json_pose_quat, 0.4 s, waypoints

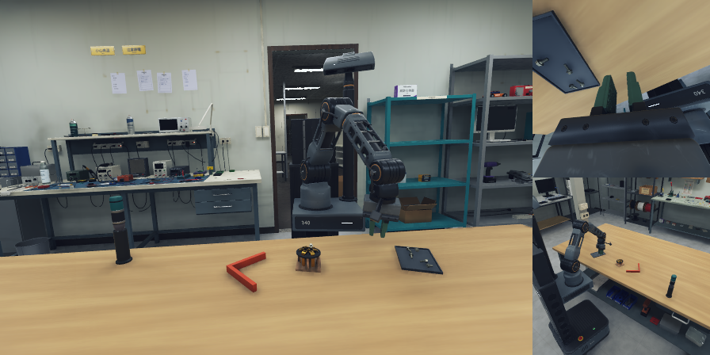R 464 164 78, -19 -6 -98, -21 -97 10, 20. Base. Camera 1251 -54 369, -98 -14 -15, -14 99 -4
{"arm": {"position": [0.464, 0.164, 0.078], "rotation": [0.040, 0.989, -0.110, -0.092], "gripper": 0.020}, "base": [0.000, 0.000, 0.000]}

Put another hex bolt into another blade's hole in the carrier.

{"arm": {"position": [0.444, 0.266, 0.075], "rotation": [0.008, 0.952, -0.004, -0.306]}}
